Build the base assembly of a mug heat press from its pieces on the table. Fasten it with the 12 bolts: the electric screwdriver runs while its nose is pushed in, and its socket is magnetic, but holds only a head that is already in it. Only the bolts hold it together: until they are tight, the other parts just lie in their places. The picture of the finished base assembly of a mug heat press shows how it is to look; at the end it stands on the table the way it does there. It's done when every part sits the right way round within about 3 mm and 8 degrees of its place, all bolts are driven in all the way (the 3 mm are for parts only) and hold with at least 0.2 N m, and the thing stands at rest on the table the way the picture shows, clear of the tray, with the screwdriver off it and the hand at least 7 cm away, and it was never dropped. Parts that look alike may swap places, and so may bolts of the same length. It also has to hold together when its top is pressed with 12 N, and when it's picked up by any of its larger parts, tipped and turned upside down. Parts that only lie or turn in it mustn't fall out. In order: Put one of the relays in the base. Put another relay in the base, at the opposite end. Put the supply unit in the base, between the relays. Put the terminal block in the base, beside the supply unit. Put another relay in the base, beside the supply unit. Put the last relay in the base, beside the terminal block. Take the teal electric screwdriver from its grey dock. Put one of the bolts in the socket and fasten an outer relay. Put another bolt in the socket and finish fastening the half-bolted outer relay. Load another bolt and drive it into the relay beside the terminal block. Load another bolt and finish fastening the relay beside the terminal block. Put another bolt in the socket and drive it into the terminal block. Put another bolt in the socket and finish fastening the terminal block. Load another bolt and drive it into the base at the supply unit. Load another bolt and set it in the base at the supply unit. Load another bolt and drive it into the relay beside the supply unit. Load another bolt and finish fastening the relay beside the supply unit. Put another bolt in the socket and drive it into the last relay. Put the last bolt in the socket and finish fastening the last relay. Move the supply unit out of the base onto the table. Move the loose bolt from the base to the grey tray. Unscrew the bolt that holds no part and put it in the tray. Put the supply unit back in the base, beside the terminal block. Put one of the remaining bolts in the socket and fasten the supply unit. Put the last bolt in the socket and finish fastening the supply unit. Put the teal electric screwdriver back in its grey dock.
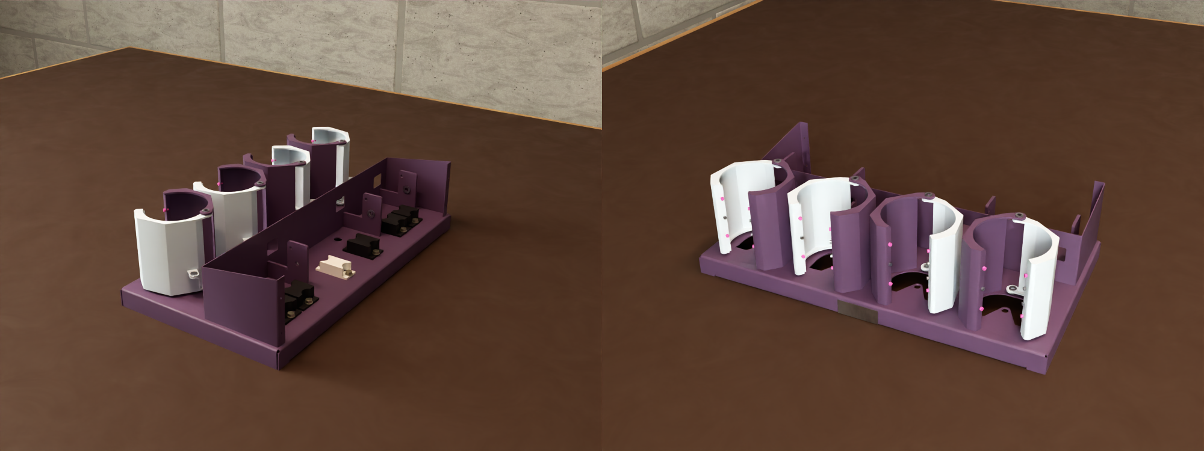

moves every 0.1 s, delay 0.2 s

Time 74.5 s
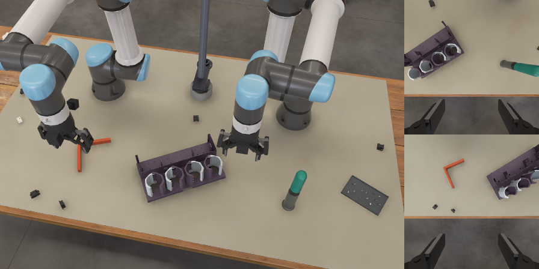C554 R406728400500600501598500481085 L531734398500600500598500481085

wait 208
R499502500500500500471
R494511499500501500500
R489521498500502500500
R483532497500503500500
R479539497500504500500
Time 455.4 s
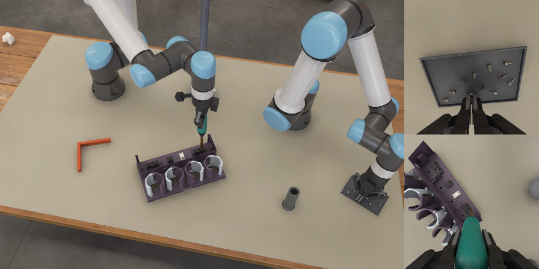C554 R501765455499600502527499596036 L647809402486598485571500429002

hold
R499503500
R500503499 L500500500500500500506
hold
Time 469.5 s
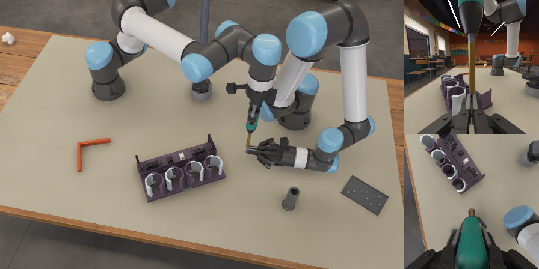C554 R543733435499600501527499596036 L545781435402500519519500598002

R501500500
R502500500
hold
R500500500
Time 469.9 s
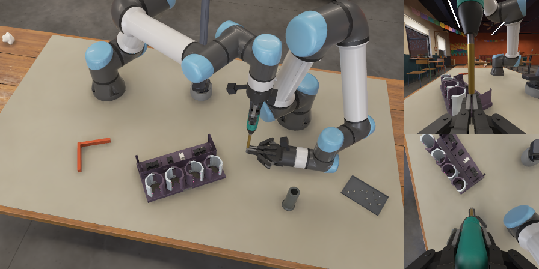C554 R543733435499600501527499596036 L545781435402501519519500598002

hold
hold
hold
hold
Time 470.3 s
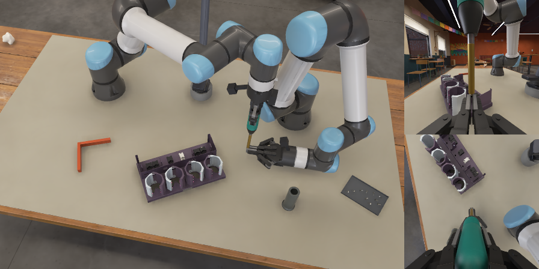C554 R543733435499600501527499596036 L545781435402501519519500598002

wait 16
R500498501
R500497501 L500500500500500501508
R500497500
R501497499 L500500500500500501500
hold
R502499500
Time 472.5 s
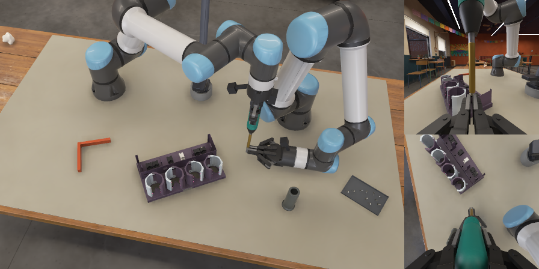C554 R543733435499600501527499596036 L545781435402500519519500598003

R502501500
R501503500
hold
R499501500
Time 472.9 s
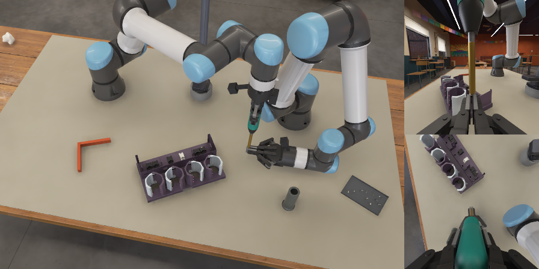C554 R544733435499600501527499596036 L545781435402499519519501598003

R498500500 L500500500
R497499500499501500500
R497500500499509500500
R497501500500520500500
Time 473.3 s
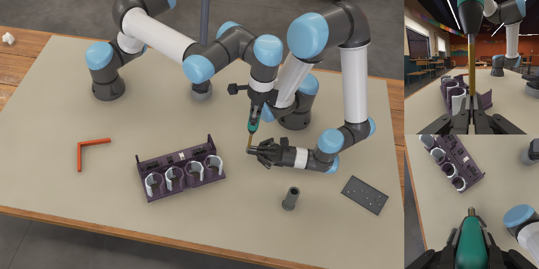C554 R544733435500600501527499596036 L545781435402499519519500598003

R498502500501532500500
R499501499500540500500
R501501500500543501500
R501500500500544501500
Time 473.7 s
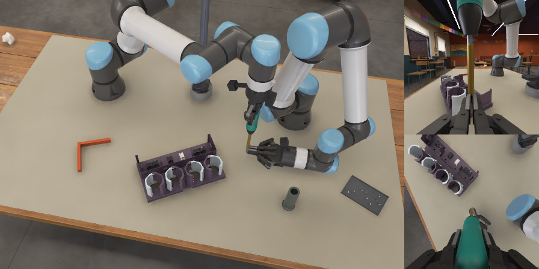C554 R542734435500600501553499585036 L545781435402500519519501598003

R500501501500544500500
R500500501500541500500
R499500501500529500500
R499500500500513500500
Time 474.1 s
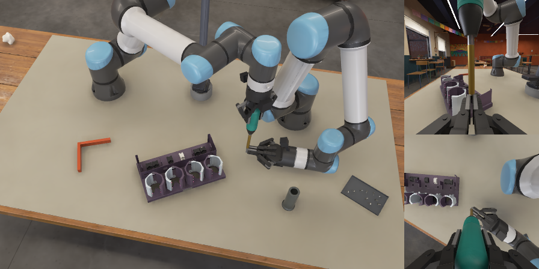C554 R543734435500600501594500534036 L545781435402500519519501598003

R499499500500487500500
R500499499500464500500
R500499499500454500500
R501499499500453500500
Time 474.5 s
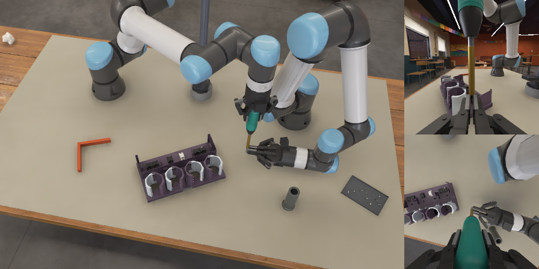C554 R542734435500600501599500517036 L545781435402499519519500598004

R501499500499453500500
R501499501499454500500
R500498501500462500500
R500497501500473500500
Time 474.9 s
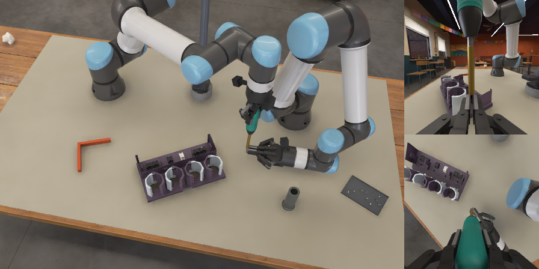C554 R543734435499600501564499576036 L545781435402499519519501598004

R500494500500486499500
R500490500
R500489500500500500500
R500490500
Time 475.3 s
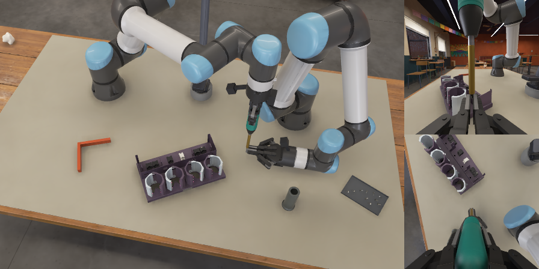C554 R543733435500600501527499596036 L545781435402499519519500598004

R500494500
R500496500
hold
R500499500
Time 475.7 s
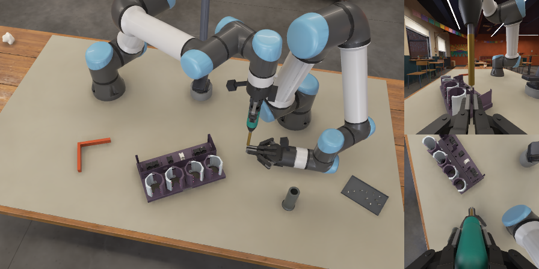C554 R543730435500600501527499596036 L545781435402499519519500598004

hold
hold
hold
hold
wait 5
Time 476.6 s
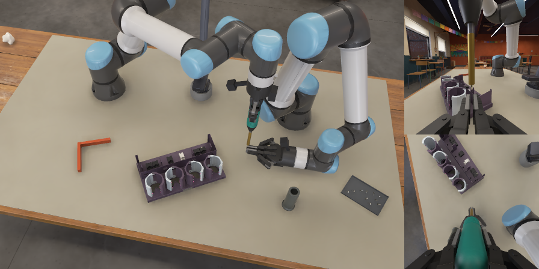C554 R543729435500600501527499596036 L545781435402499519519500598004

hold
hold
hold
hold
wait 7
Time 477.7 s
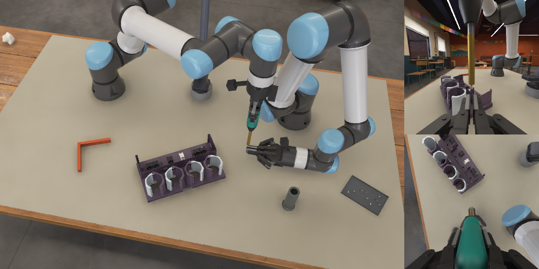C554 R543729435500600501527499596036 L545781435402499519519500598004

hold
hold
hold
hold
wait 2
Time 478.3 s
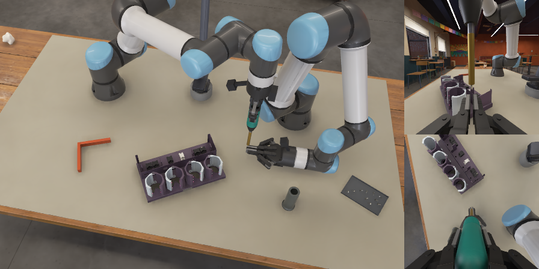C554 R543729435500600501527499596036 L545781435402499519519500598004

hold
hold
hold
hold
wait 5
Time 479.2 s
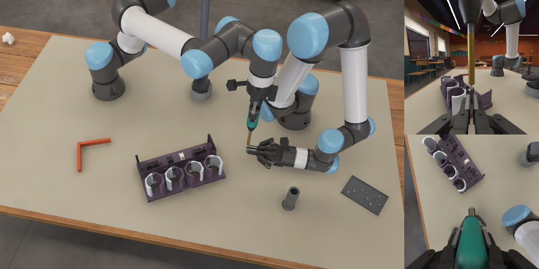C554 R543729435500600501527499596036 L545781435402499519519500598004

hold
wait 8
R496498501 L505500499500500500506
R488497504 L515500497
R477499508 L527502494501500496500
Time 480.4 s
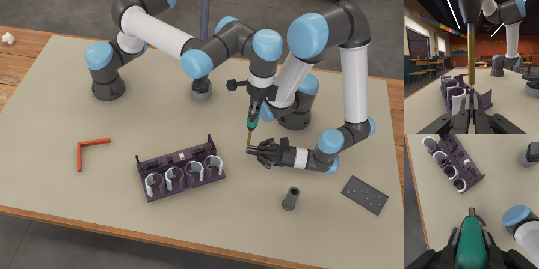C554 R543729435500600501527499596036 L545781435402499519519500598004

R463508514 L536504491503501490500
R453515517 L543506489504502484500
R451517518 L547508487506502477500
R451517518 L550509485507501473500
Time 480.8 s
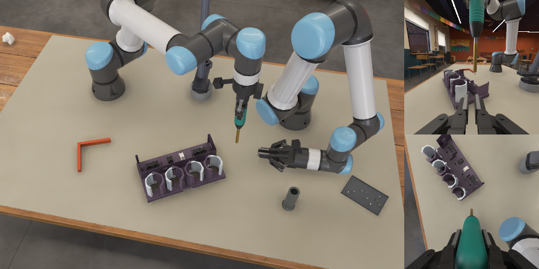C554 R530732440500600501527499596036 L558782432402508519519496598010

R452518518 L552510485507500471500
R459522515 L552510485506499471500
R472528511 L553510484505498471500
R485532506 L552510484505497471500
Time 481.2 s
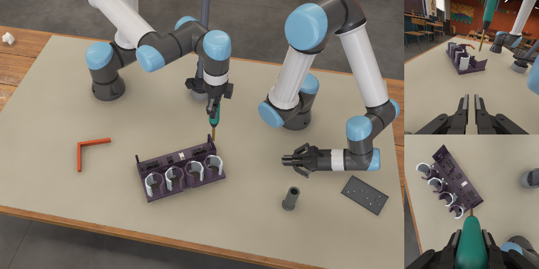C554 R509741448501600501527499596036 L580786426412543522514479597010

R494534502 L552509485504496471500
R498530500 L552509485503495471500
R500522500 L554509484503494470500
R501512500 L553509484502494470500
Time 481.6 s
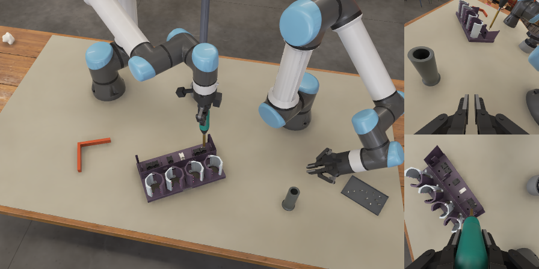C554 R503755450500600501527499596036 L603790419435573522498470595010

L553509484500493471500
R500500500 L553508485499493471500
L553508485498492471500
L553508484496492471500
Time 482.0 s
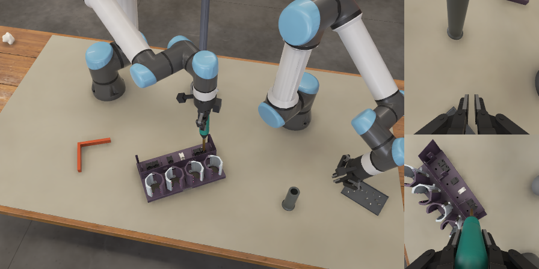C554 R503760450500600501527499596036 L626794413468593519476473593010

L552508485495492472500
L545511487495493476500
L532518490496495482500
L520521494497497488500
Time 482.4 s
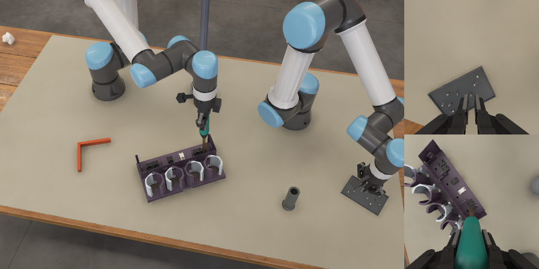C554 R503760450500600501527499596036 L649797406505599512457491590010

L509519497
L503512499
L500506500500500499500
L499501500
